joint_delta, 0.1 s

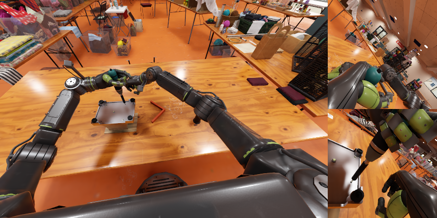R joints 65 3 -59 56 70 -48 -23, 619 112 142, 13 22 -97, 48 84 26, 4, tips 18 33 107, 18 61 108, 7 44 74, -10 41 66, -22 40 60. L joints 46 35 -32 76 132 -67 14, 518 102 308, -50 -87 0, -87 50 -2, 20, tips 15 -22 124, 15 -71 125, 6 -44 74, -9 -37 71, -22 -33 68. Torso joints 410. Base. Head -8 52. Camera 99 -8 612, 61 -8 -79, -14 -99 0

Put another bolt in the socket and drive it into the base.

R500499500497501500498499t500500500i500500500m500499499r500500500l500500500 L499499500498500499497499t501500500i500500500m499500499r500494489l500492483 B500500500
